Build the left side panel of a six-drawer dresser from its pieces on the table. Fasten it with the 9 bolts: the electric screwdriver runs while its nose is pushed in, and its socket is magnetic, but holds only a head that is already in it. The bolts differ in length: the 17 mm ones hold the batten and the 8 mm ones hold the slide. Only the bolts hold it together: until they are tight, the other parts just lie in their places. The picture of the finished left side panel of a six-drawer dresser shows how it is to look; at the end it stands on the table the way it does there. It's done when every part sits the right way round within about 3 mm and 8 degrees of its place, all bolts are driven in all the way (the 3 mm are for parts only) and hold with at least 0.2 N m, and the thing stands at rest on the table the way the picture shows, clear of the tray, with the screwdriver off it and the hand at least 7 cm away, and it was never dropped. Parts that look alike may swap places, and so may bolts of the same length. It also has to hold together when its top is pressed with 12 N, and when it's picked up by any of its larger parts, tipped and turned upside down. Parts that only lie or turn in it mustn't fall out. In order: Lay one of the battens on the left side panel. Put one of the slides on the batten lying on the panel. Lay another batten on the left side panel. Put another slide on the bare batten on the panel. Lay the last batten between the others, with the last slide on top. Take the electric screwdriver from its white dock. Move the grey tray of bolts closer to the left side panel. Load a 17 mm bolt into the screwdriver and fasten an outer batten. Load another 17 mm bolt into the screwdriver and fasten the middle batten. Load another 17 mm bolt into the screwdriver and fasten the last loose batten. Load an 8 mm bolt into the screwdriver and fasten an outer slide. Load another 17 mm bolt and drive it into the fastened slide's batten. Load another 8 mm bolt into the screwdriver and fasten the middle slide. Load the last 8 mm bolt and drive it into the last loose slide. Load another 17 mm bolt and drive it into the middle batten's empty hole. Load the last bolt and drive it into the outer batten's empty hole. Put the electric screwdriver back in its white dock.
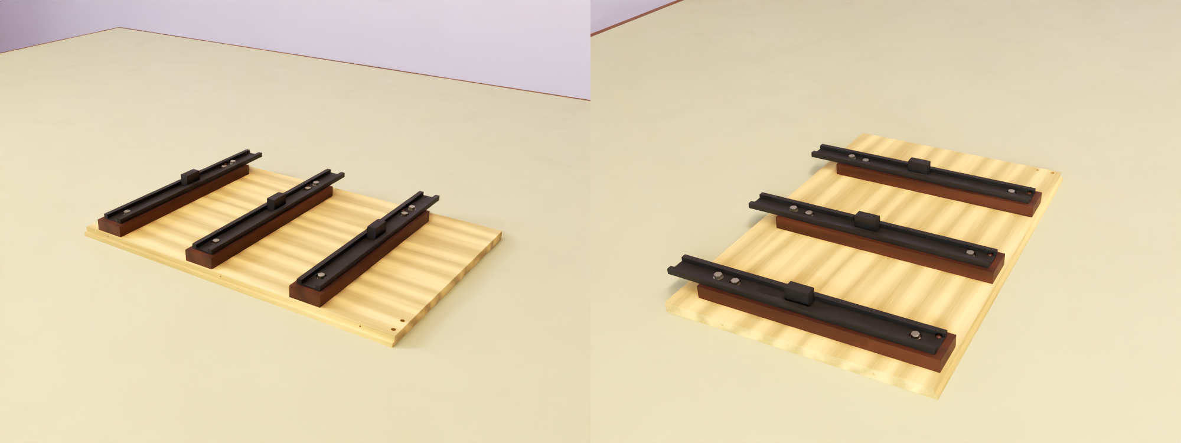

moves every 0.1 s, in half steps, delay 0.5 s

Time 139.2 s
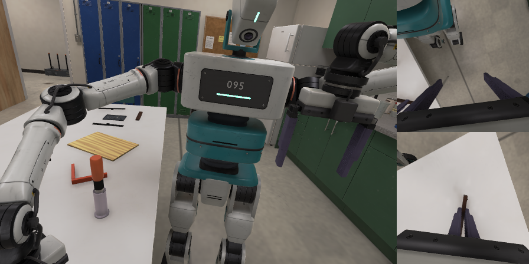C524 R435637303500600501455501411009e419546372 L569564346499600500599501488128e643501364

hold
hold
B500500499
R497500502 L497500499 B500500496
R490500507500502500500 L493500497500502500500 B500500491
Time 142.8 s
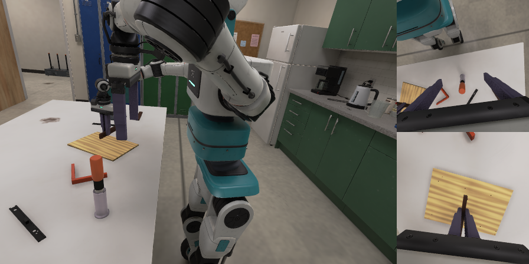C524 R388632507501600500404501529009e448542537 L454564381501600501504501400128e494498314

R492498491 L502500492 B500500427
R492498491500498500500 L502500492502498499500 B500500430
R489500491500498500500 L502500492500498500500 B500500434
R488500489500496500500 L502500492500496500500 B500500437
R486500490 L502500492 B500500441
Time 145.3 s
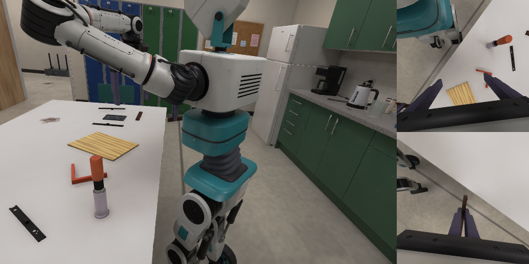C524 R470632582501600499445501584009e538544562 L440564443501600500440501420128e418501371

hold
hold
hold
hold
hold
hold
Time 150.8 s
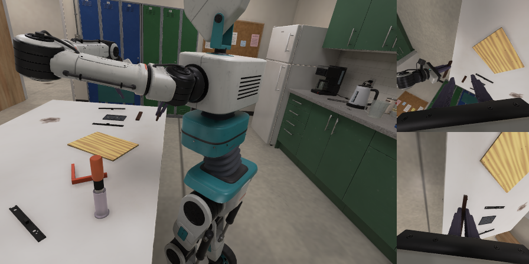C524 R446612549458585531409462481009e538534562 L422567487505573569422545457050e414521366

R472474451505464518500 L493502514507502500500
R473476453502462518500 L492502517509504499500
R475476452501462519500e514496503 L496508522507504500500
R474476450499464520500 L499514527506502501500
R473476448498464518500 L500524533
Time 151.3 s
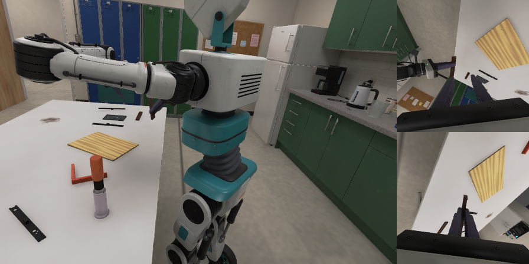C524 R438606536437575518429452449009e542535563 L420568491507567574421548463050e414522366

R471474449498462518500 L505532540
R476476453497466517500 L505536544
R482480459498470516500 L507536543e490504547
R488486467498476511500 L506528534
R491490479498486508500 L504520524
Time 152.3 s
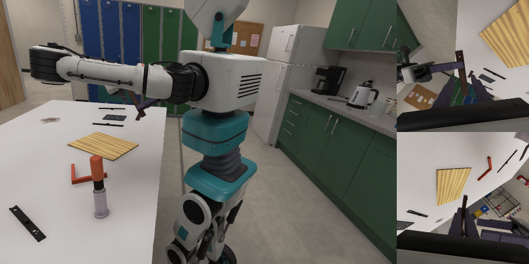C524 R426594511420551470490438422009e542532564 L420580508509563577420550468050e410527382

hold
hold
hold
hold
hold
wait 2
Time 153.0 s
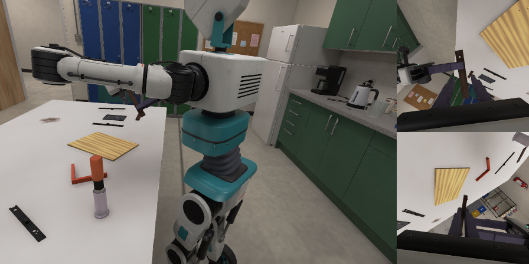C524 R426594511420551469492438422009e542531563 L420580509509563577420550468050e409527382

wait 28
L499502503
L499508510502500499500
L501514519
L502518528
L503520529501498502494
L503520527
L502514521503500501491
L501510512
L499506506500500500500
hold
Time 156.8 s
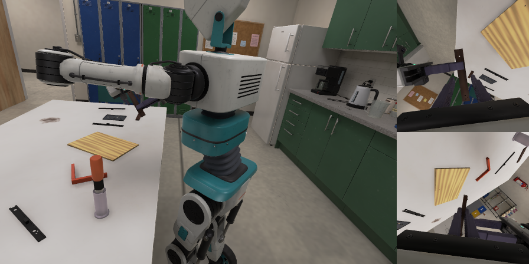C524 R426594511420551469491438422009e542531563 L420583513509562578420551468050e409529386

hold
L500500500500500500460
hold
R500500500
hold
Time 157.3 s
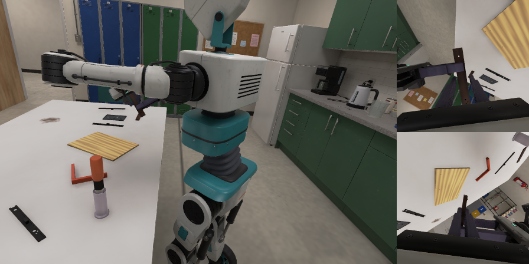C524 R426594511420551469492438422009e542531563 L421587517508562578420551468041e409531391

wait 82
R500500500500500500518
hold
hold
hold
hold
hold
hold
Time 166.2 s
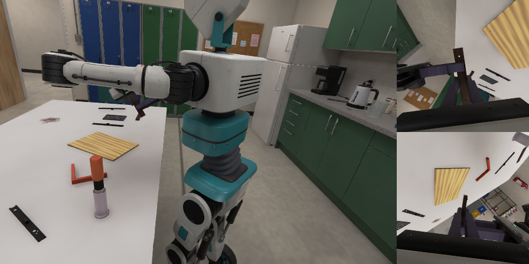C524 R426594511420551469492438422009e542531563 L421587517508562578420551469026e409531391

R503496501
R507494503
R513492506 L503500501
R519490507 L502502499498496501500
R526486509 L497510495494488499500e501488504
R529484512 L491518489490478499500
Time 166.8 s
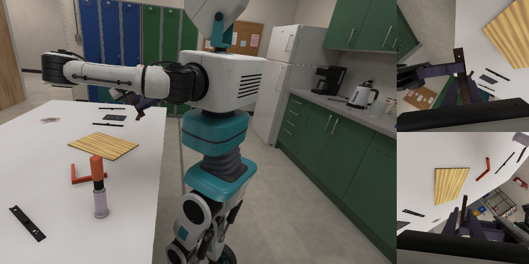C524 R426594511420551469492438422027e542531563 L421587517508562578420551468026e409531391

R531482511 L486530483483462499500
R531482511 L481540479479450497500
R533482514502504496500 L482544476478444496500
R533480517506506494500 L483546475478442493500
R537480516508508490500 L485546474478442493500
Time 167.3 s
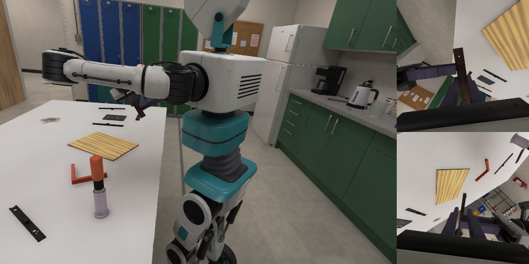C524 R431591513420551469491438422027e546529564 L420588517504564577422550462026e409530392

R540484517510512486500 L485546474479442490500
R542486520513514479500e522462493 L488546474481442486500e514508560
R544488523515516476500 L490546473482444483500
R548490521516514473500e512466492 L490546473483444482500
R549494520515512468500 L491546472485444481500
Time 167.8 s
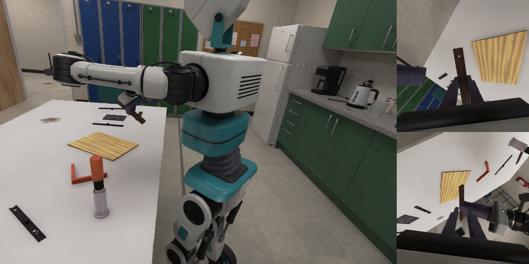C524 R441585517421555474486442420027e557519564 L415601509472579554457540419026e410533404

R548498518512510468500 L494544473488444479500
R548502518511508466500 L497544473491444479500
R548504518511504466500 L498540475493444478500
R550506517508500466500 L497538478496444476500e508522512
R548510514506498465500 L497538478499444477500
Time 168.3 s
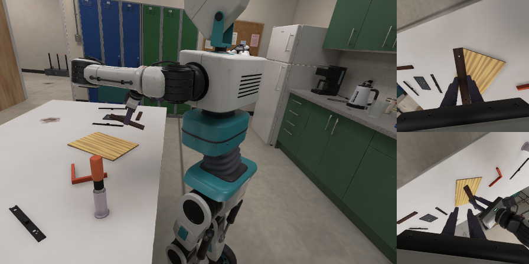C524 R452582522431572491466456417027e562512563 L413612503464590524507528404026e413536416

R545510513504496466500 L494538477502444477500
R547512512503494465500 L494540480504444478500
R547516512501492466500 L494542484506446479500
R543518510501490468500e474488493 L497546488505456482500
R538518511500490471500 L497546492504468488500
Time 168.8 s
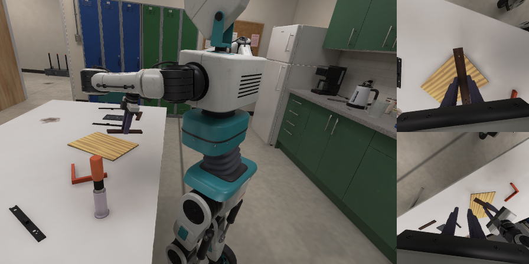C524 R466583527456590502452478415027e560502559 L412624496479598501560514421026e416543422

R532514508499490474500 L498544497503482493500
R526512507500492478500 L500540500
R518508505500494486500 L501532502502498499500
R509504503500496493500 L500520500e502504503
R506502501 L500508500
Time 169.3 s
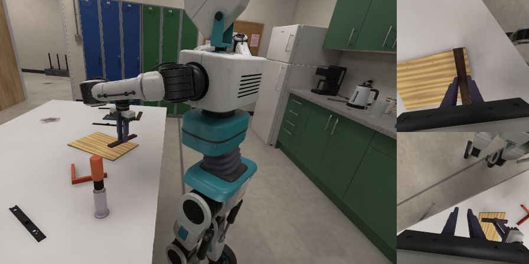C524 R478586531485599501454495411027e555499558 L411635491498600499591501459026e417552419

hold
L500500500
hold
hold
hold
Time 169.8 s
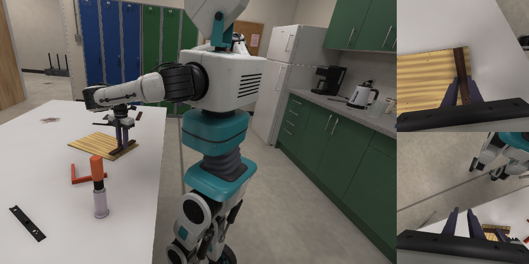C524 R483589532500600501459501409027e550499557 L411644491501600500593499464026e418557419

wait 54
L500502500
L502506499499502503500
L502508499
L502508499
L501506497
L501506497
L500506500
L500506500
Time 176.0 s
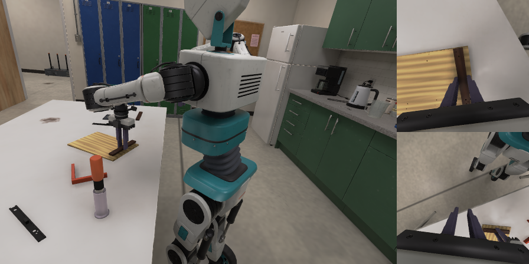C524 R483589532500600501459501409027e550499557 L411645491500600500593500463026e418557420

L500506500
hold
hold
hold
hold
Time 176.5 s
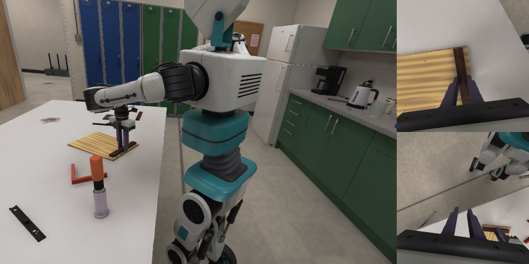C524 R483589532500600501459501409027e550499557 L411646491499600500593500463026e419558420

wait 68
L499504498500500500515
hold
hold
hold
L500496500
L499490503
L499478503
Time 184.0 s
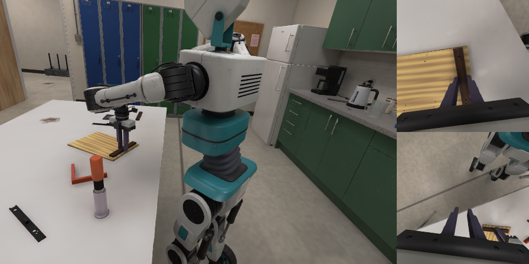C524 R483589532500600501459501409027e550499557 L411647491499600500593501463028e419558420

L501460502
L501446494500502500500
L496444483500506500500
L488454464499514498503
L482472440499524498500e476476442
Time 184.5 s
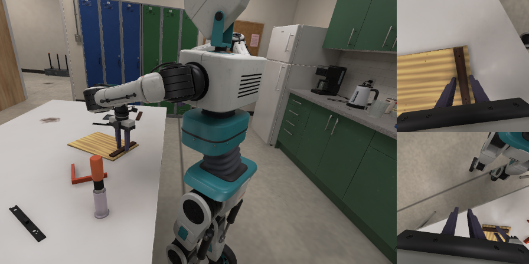C524 R483589532500600501459501409027e550499557 L411646491499600499593501463041e419558420

L478490421499532498500
L477500412499538498496
L477504407499540498494
L474502402499540498500
L472500401499540498500e497482408
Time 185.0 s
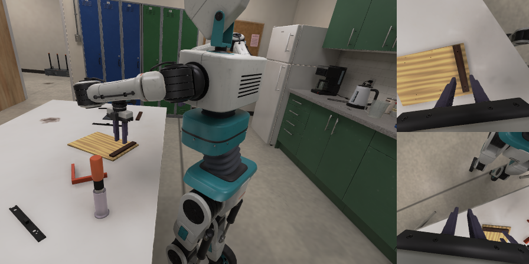C524 R483589532500600501459501409027e550499557 L410633485499600500590501456041e415552414

L471502402500538500494
L472502403500538500500
L474500400497540499500
L472500401497540499500
L470504405499540498500e522480428
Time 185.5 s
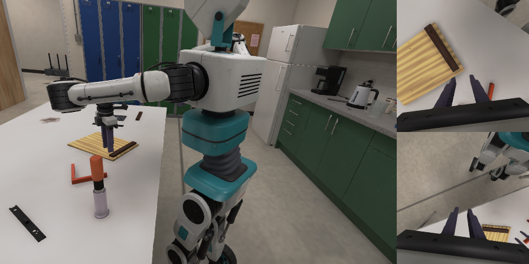C524 R483589532500600501459501409027e550499557 L403632460499600500568501427038e411549390

L471504406499540498497
L473502405498540501507
L474502402498540501500
L471500402499540498500
L468500401499540498500
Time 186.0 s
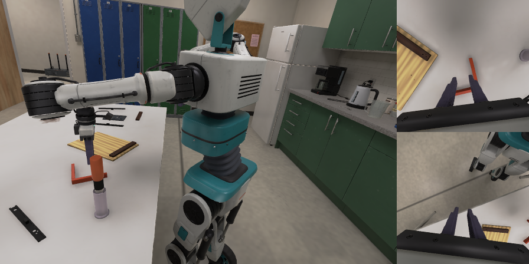C524 R483589532499600501459501409027e551499557 L395632433499600501537501407037e414544366

L469502403498540501500e534480453
L471504402498540501503
R500500500 L472506401500540500500
L474508400500540500494
L475506404498540501500
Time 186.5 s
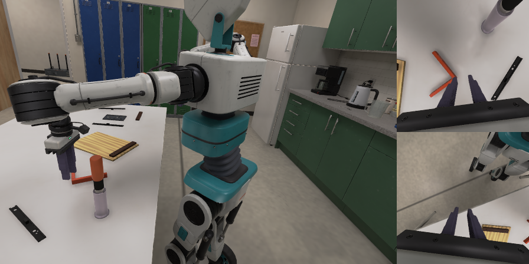C524 R483589532499600501459501409027e551499557 L388633407500600501499501400034e423540347

L478510416498534501500
L481520436498526501500
L487526458498518501500
L495524482
L499518496500502500500
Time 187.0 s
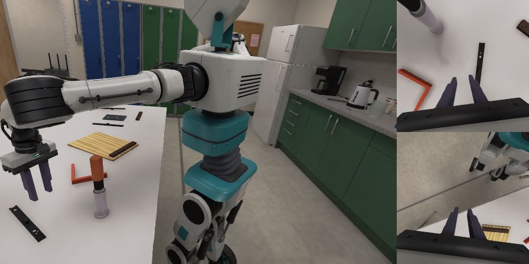C524 R483589532500600501459501409027e550499557 L380634377500600501459501409031e434535335

hold
hold
hold
hold
hold
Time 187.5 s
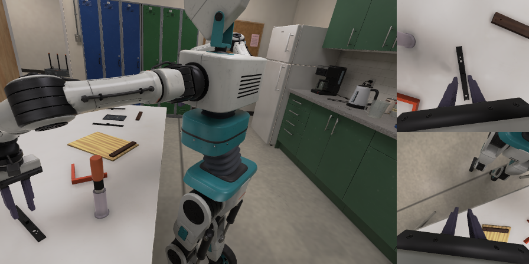C524 R483589532500600501459501409027e550499557 L377640367499600501447500415031e435535334

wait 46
L500502500
L500508500
L500516500499500498503
L500522500
L500524500497500499496
L502522499
L502516499500500500491
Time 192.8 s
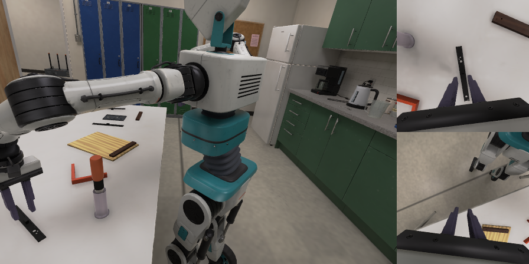C524 R483589532500600501459501409027e550499557 L377640367499600501447501415031e434536334

L499510498
L500506500
L500504500
hold
hold
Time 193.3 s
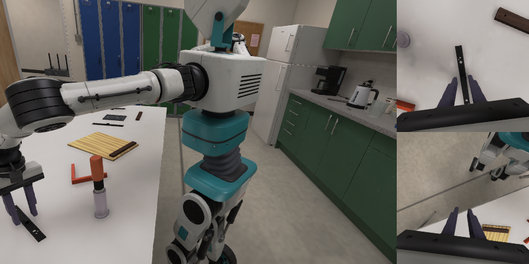C524 R483589532500600501459501409027e550499557 L377646367500600499447500415028e432538337

L500500500500500500475
hold
hold
hold
hold
hold
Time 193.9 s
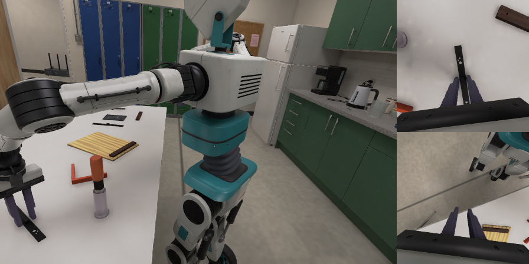C524 R483589532500600501459501409027e550499557 L377647367500600500447500415025e432538337

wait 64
L500492500
L500482500
L500466500
L500450500
L503442508500504500500
L505446518500508500500
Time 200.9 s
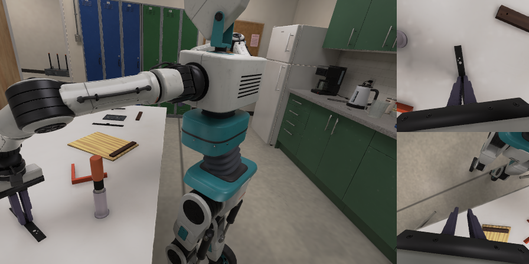C524 R483589532500600501459501409027e550499557 L377647367500600500447500415007e432538337

L512460543500514500500
L519478569499522498500
L523492585499528498500
L525498592502530499500
L526500593502530499500
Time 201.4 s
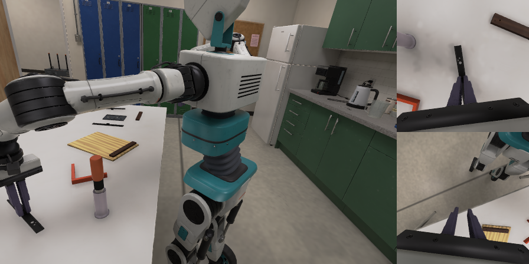C524 R483589532500600501459501409027e550499557 L377636368500600500445500416007e435535333

L525500592502530499500e466508539
L525498592500530500500
L524498594500530500500
L524500597502530499500e462514554
L522500598502532499500
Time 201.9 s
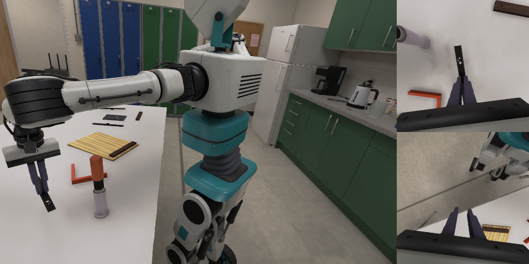C524 R483589532500600501459501409027e550499557 L382632386500600500429500429007e431536337

L523500595500532500500
L529502591500530500500
L531500590503530501500
L529496594503530501500
L527496595500530500500
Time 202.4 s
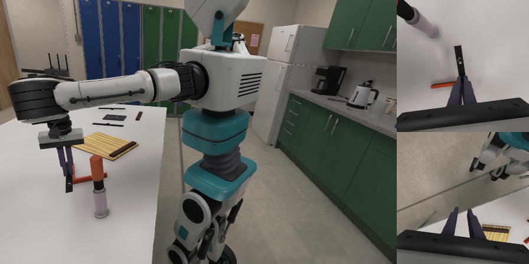C524 R483589532500600501459501409027e550499557 L389632412501600500412501452007e422540350

L525500596500530500500
L524502594500530500500e485506587
L528502592500532500500
L528502592503532501500
L530500593503530501500
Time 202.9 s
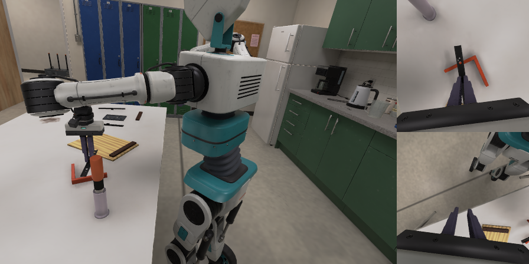C524 R483589532500600501459501409027e551499557 L396632438501600500402501480007e413543368

L529498594501530502500
L526498593500530500500e516502593
L523506581500526500500
L519516562503520501500
L512530536503512501500
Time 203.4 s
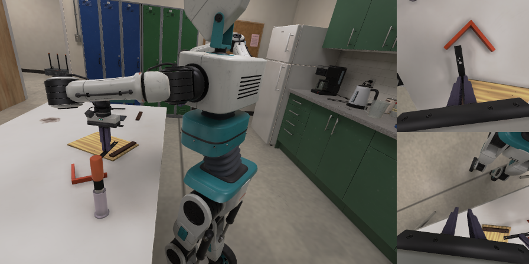C524 R483589532500600501459501409027e551499557 L403632464501600499400501510007e410546392

L503538515
L498536501500502500500
L499524498
L499510498
L499504498
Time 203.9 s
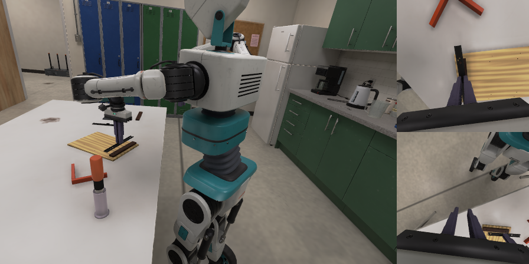C524 R483589532500600501459501409027e550498557 L410634486501600499406501535007e414549414

hold
hold
hold
hold
hold
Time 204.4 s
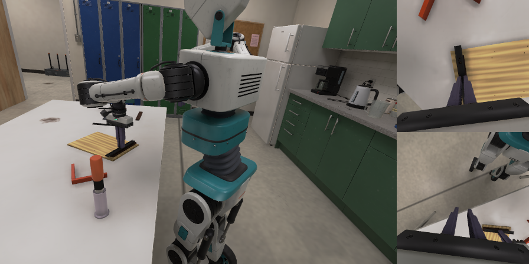C524 R483589532500600501459501409027e550498557 L410641488501600500407501537007e416553416

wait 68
L501502502499500503500
L501504504
L502504506
hold
L501504502
L500504500
L500504500
hold
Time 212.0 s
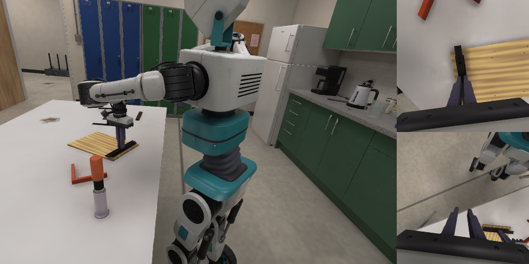C524 R483589532500600501459501409027e550498557 L410642488500600499407500537007e416553417

hold
hold
hold
hold
hold
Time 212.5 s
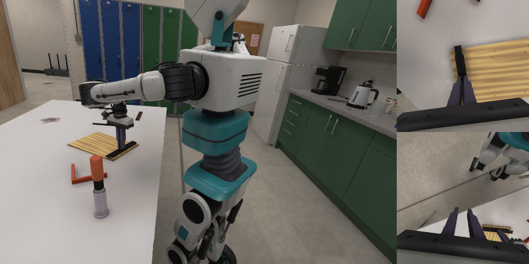C524 R483589532500600501459501409027e550498557 L410643489500600499407500537007e416553417

hold
hold
hold
hold
hold
hold
hold
hold
hold
hold
hold
hold
hold
hold
hold
hold
hold
hold
hold
hold
hold
hold
hold
hold
hold
hold
hold
hold
hold
hold
hold
hold
hold
hold
hold
hold
hold
hold
hold
hold
hold
hold
hold
hold
hold
hold
hold
hold
hold
hold
hold
hold
hold
hold
hold
hold
hold
hold
hold
hold
hold
hold
hold
hold
hold
hold
hold
hold
hold
L500502500
hold
L499500498
hold
L499500498
hold
L500500500
L500502500
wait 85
L500502500500500500515
hold
hold
hold
hold
hold
L500498500
L500492500
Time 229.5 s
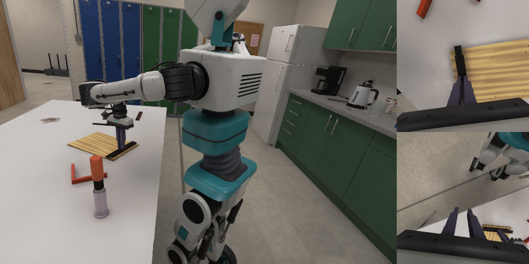C524 R483589532500600501459501409027e550498557 L410643489500600499407500537009e416554417

L500482500
L500466500
L499454498e488470493
L495446489500496500500
L494446473500490500505
L493464450499478498500
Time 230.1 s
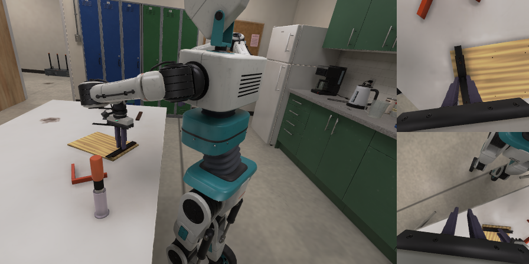C524 R483589532500600501459501409027e550498557 L410642489500600499407500537022e416553417

L492486426499470498503
L487500408499464498500
L484504400500462500500
L480502401500462500500e496490404
L478500402499462498500
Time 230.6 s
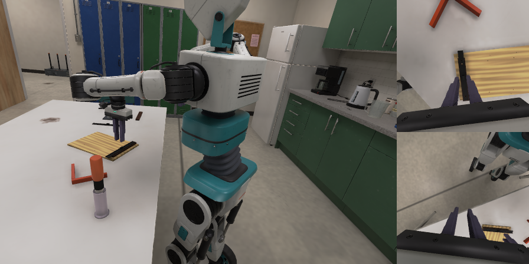C524 R483589532500600501459501409027e550499557 L409629484499600500405499532022e413546412

L482500401499462498504
L484504400499462498505
L483504398499462498500
L480506398500462500507
L481506400500460500500
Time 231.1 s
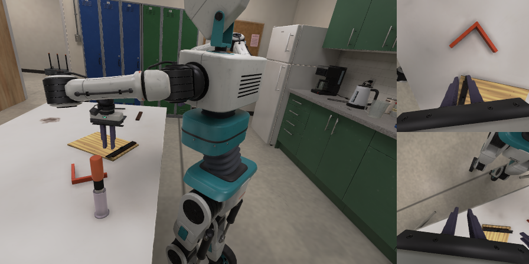C524 R483588532499600501459501409027e550499557 L405629459499600500400499497025e410545388

L483504398499460498500
L483502398499462498500
L481504400500462500503
L479506403500462500500
L479510403498462501500
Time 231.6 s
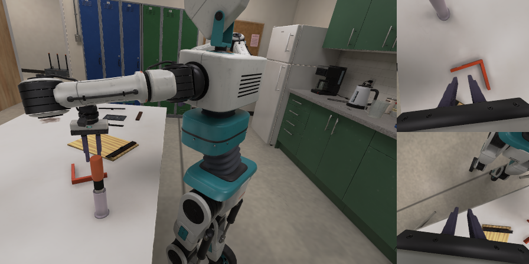C524 R483589532500600501459501409027e550499557 L400630431500600500408500461032e415542363

L477508400498462501500
L477506397500462500504
L480504401500462500500
L483504406499462498500
L481504407500460500500
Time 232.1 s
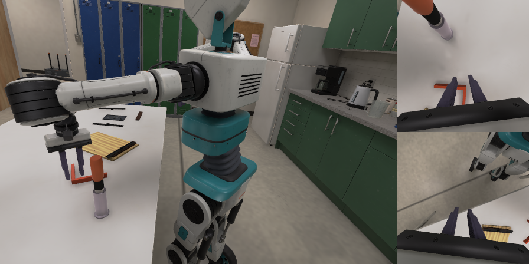C524 R483589532499600501459501409027e550499557 L395631404500600500428501431035e427538342

L479506403500460500503e534492475
L480504401498462501500
L481502402498462501500
L484504403500462500500
L487508401500462500503
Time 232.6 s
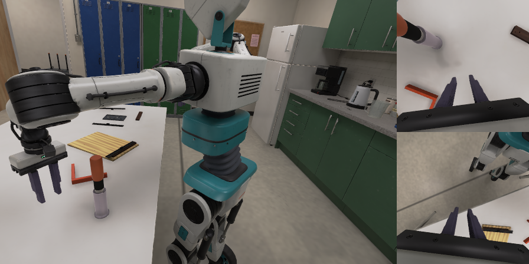C524 R483589532499600501459501409027e550499557 L390632377500600500458501409039e438533331

L482506401498462501500e512502492
Re496494501 L478502402498462501500
L479502403500462500500e498506501
Re496496501 L482504401498462501503
L484506403498462501500e490512507
